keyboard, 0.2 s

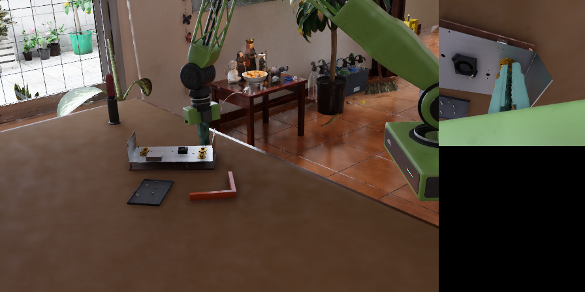R -76 683 1609, 4 100 -8, 89 0 45, 5. Base. Camera 725, -2 39 92, 100 4 0

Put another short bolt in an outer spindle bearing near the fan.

> f3 x5
